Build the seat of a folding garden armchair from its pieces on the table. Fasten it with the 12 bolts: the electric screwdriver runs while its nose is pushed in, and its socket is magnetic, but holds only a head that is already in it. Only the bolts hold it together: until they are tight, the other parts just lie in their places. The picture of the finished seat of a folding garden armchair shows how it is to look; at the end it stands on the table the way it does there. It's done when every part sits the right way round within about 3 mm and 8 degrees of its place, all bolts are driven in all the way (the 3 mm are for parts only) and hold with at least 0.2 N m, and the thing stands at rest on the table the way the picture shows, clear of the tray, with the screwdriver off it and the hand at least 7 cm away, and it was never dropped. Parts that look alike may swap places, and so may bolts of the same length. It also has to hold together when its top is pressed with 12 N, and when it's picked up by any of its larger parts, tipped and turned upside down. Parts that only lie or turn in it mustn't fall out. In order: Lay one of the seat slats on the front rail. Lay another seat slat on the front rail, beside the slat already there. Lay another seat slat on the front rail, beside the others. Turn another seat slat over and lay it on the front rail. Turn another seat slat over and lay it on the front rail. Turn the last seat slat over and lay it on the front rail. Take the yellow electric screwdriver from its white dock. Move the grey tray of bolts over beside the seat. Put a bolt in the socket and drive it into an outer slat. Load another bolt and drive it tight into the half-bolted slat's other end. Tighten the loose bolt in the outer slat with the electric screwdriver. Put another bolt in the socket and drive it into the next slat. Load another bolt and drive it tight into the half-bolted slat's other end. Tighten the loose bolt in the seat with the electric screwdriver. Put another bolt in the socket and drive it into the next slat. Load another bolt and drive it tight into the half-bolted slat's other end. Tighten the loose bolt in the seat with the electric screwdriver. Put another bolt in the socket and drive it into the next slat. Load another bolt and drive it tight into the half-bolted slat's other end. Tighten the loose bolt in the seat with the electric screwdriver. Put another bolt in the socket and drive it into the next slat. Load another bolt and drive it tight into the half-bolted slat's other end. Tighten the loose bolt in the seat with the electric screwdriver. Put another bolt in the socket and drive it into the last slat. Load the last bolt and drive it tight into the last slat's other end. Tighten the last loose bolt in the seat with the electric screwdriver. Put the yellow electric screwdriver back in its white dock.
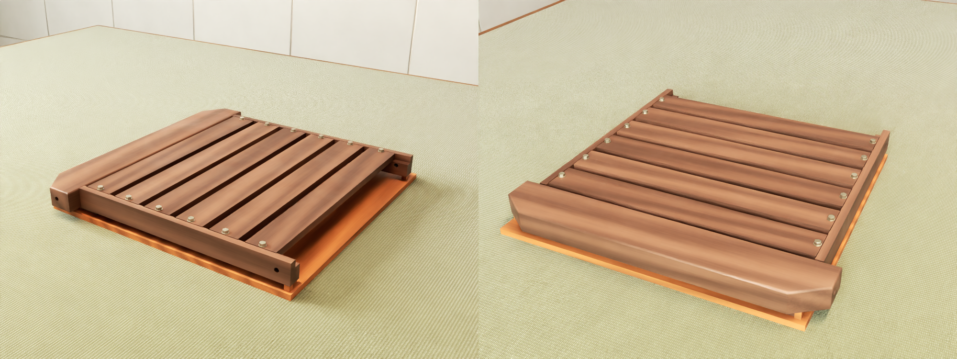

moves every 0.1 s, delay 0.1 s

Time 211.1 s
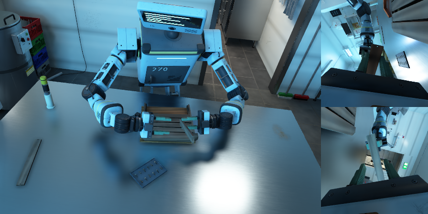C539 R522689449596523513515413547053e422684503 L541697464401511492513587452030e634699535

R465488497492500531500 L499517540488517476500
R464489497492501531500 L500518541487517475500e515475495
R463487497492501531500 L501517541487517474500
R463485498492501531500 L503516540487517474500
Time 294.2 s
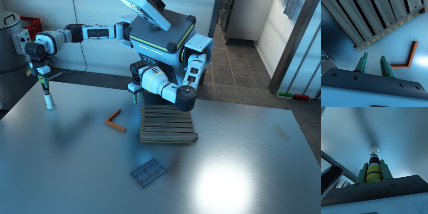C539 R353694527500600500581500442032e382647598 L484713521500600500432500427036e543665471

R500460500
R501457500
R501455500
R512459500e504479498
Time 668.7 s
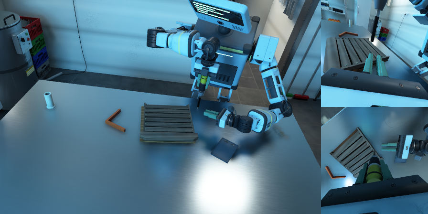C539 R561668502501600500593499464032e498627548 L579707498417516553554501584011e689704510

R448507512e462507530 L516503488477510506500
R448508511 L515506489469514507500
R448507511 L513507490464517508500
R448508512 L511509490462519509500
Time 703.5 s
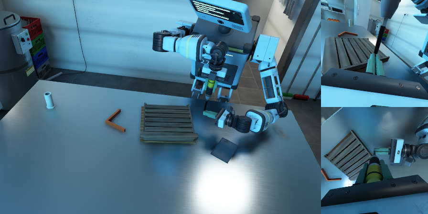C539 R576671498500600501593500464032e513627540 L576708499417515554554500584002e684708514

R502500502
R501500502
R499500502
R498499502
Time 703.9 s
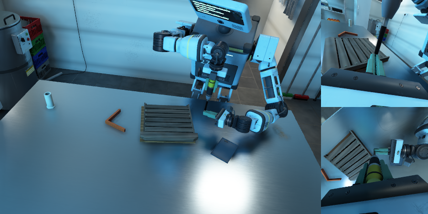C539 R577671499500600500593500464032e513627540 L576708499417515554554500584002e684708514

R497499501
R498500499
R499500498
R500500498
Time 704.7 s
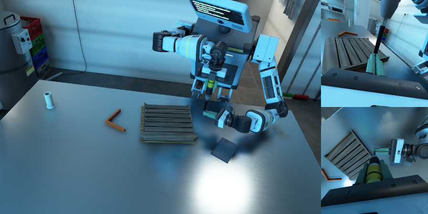C539 R576671499500600501593500464032e512628540 L576708499417515554554500584002e684708514

R501507500
hold
R500504500
hold
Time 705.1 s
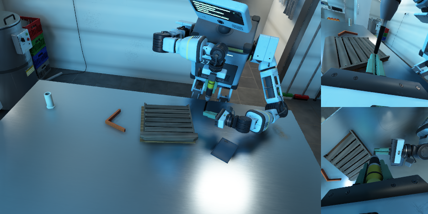C539 R577673499500600501593500464032e512628539 L576708499417516554554500584002e684708514

R500500500
R500498500
R500498500
hold
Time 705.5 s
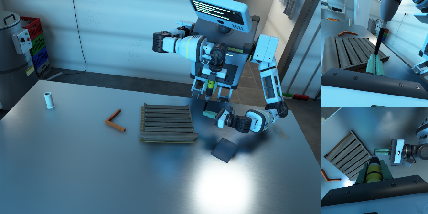C539 R577672499500600501593500464032e513628539 L576708499417515554554500584001e684708513

hold
hold
hold
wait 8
L500500500500500500514
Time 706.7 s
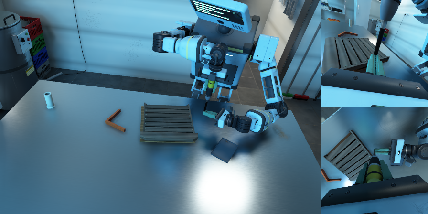C539 R576672499500600501593500464032e512628539 L576708499417515554554500584001e684708514

L500500500500500500510
hold
hold
hold
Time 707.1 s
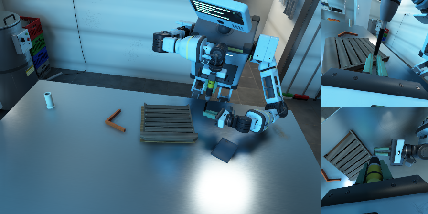C539 R576672499500600501593500464032e512628539 L576708499417515554554500584011e684708514

hold
R500494500
R500487500
R496485507
R490489519
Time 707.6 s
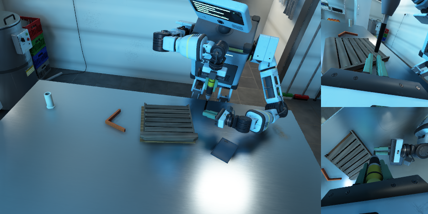C539 R576668500500600500593500464032e512626540 L576708499417515554554500584011e684708514

R483499530 L503499498
R478510538 L509498494
R476519542e464508520 L516500489497500496500
R476521543 L521505485493500489500
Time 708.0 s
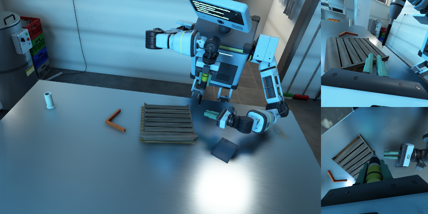C539 R566673517500600500593500464032e499628547 L581708496418520553554501584011e687706513

R478521539 L523511481487501481500
R482520533 L524519478482502472500
R488517523 L526520475478502467500
R493515514 L529522472475501464500
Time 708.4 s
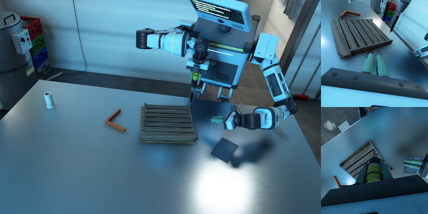C539 R560681529500600500593500464032e488633555 L591716486437565543556501583011e691693504

R496511507 L532522471474501463500
R499505503 L534520471475501462500
L533517472476501464500
L529515475479501468500
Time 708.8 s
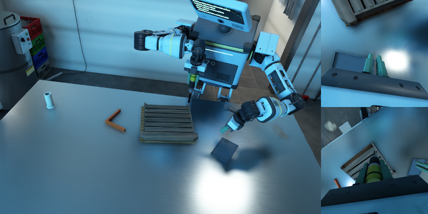C539 R559683531500600501593500464032e487635556 L605724474481597512558501581011e688681495

L522514481484501476500
L513515490490501486500
L506512496496501493500
hold
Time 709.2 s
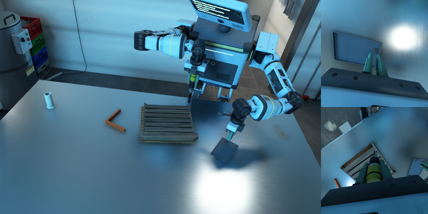C539 R559683531500600501593500464032e487635556 L610729470500600500559500581011e683679493

L500501500
hold
hold
hold
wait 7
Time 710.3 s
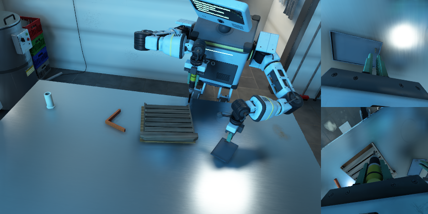C539 R559683531500600501593500464032e487635556 L610729470500600500559500581011e683679493

hold
hold
hold
hold
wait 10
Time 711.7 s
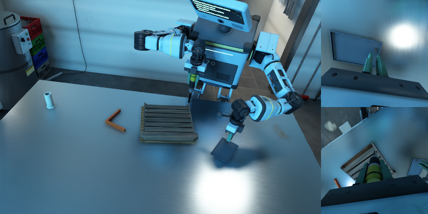C539 R559683531500600501593500464032e487635556 L610729470500600500559500581011e683679493

hold
hold
hold
hold
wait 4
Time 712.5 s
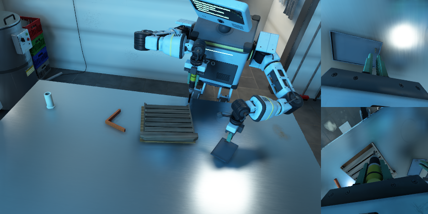C539 R559683531500600501593500464032e487635556 L610729470500600500559500581011e683679493

hold
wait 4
R500503500 L499503500499500500497
R501510502 L498507501499500500505
R502515502 L497511501500500500500
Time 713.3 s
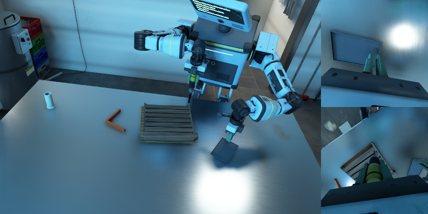C539 R559684531500600500593500464032e487636556 L610730469500600499559501581006e683680493

R501515502 L498511501
R501511501 L499510500
R500507500 L499508500
R500504500e500499500 L500505500
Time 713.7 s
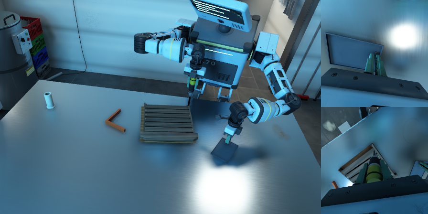C539 R560691531500600500593500464032e487639555 L609735470500600500559500581006e682682494

R500501500 Le502499498
L500501500
hold
L500501500500500500497
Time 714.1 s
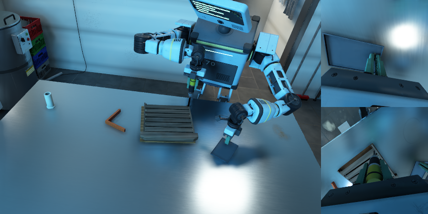C539 R560691531500600500593500464032e487638555 L609735470500600500559500581006e682681494

hold
hold
hold
hold
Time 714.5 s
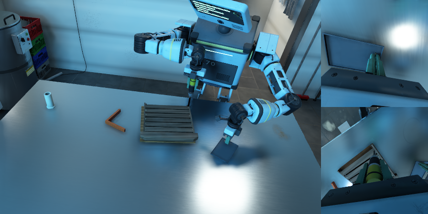C539 R560691531500600500593500464032e487638555 L609735470500600500559500581002e682681494

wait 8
R500500500
R500502501
R500503501
R500503500
R500501499
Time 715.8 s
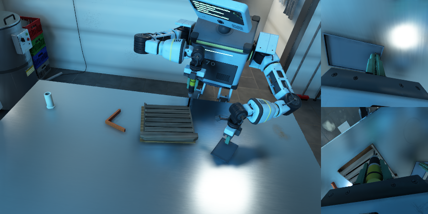C539 R560692531500600500593500464032e487639555 L609735470500600500559500581002e682681494

R500501497
R500501496
R500501496
R500500499
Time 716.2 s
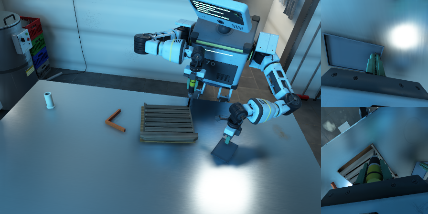C539 R560692531500600501593500464032e487639555 L609735470500600500559500581002e682681494

R500500502
hold
hold
hold
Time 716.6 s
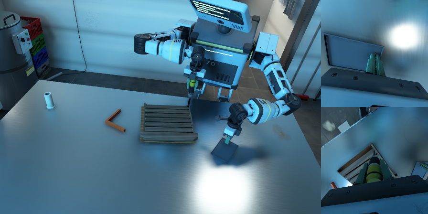C539 R560692531500600501593500464032e487639555 L609735470500600500559500581002e682681494

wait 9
R500501500 L500499500
R500504500 L500492500
R500506500 L498484502502500503500
L490479507506499510500
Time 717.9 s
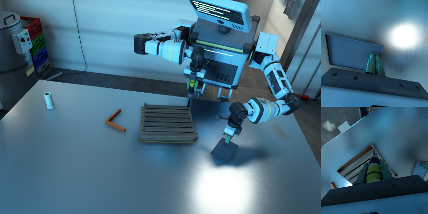C539 R560693531500600501593500464032e487640555 L608731471497600502559501581002e683681493

L481479515512499517500
L471481523517499526500
R500504500 L465482528521499532500
L464481529523499534500e511521515
